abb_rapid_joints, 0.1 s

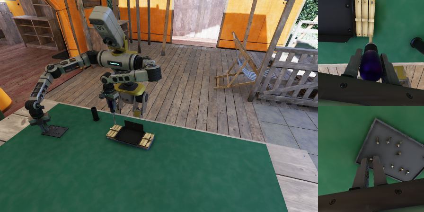R joints 79 41 -105 56 -84 68 150, 545 -351 31, 0 0 -100, -71 71 1, 10. L joints 105 32 -105 120 -83 78 73, 349 83 195, 0 0 -100, -22 -98 0, 35. Torso joints 404. Base. Camera 1111 638 852, -78 -23 -59, -30 95 2
T_ROB_R: MoveAbsJ [79.4,41.0,-105.0,56.1,-84.2,67.7,150.3], vmax, fine, tool0;
T_ROB_R: g_MoveTo 10.1;
T_ROB_L: MoveAbsJ [104.9,32.0,-104.7,119.9,-82.6,77.9,73.1], vmax, fine, tool0;
T_ROB_L: g_MoveTo 34.6;
Set_torso [404.5];
Set_base [0.0,0.0,0.0];

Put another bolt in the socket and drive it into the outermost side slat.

T_ROB_R: MoveAbsJ [78.8,40.7,-105.0,55.6,-84.3,67.0,149.9], vmax, fine, tool0;
T_ROB_L: MoveAbsJ [105.0,32.0,-104.6,119.9,-82.5,78.0,73.1], vmax, fine, tool0;
T_ROB_L: g_MoveTo 0.0;
Set_base [-0.2,0.0,0.0];
